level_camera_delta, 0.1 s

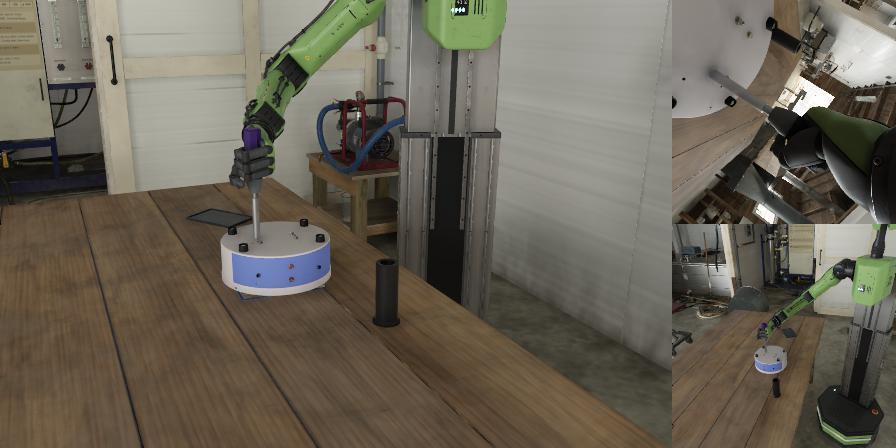R -197 276 1151, -65 16 -74, 76 14 -64, 0, tips 35 64 103, 20 37 69, 6 37 68, -9 33 64. Base. Camera 508, 0 31 95, 100 1 0

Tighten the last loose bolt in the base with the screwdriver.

R499505497499500500500t498503498i501507487m501509489r499508488 B500500500
